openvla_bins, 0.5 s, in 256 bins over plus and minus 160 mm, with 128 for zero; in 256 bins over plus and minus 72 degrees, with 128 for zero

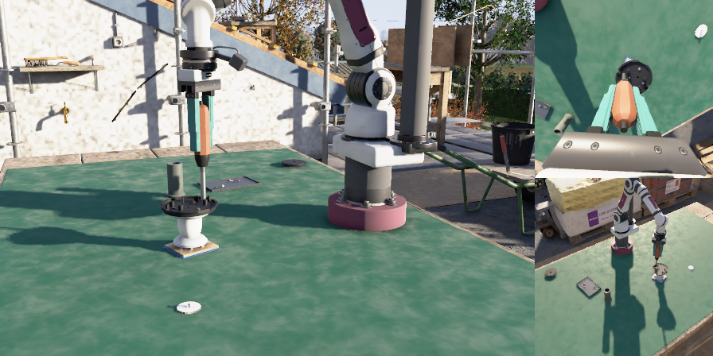R -124 -65 1057, 0 97 24, -49 21 -84, 29. Camera 391, -1 -97 -24

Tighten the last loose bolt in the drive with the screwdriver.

128 130 128 128 128 128 0
